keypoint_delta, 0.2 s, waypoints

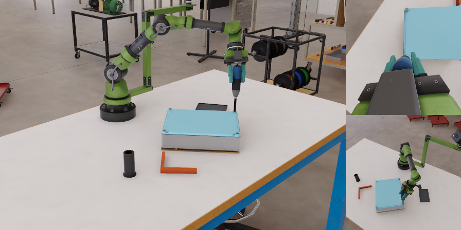R 273 573 1742, 4 89 -46, -100 0 -9, 41. Camera 803, 0 39 92, 100 0 0

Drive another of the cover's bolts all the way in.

R500505499460500499540500506
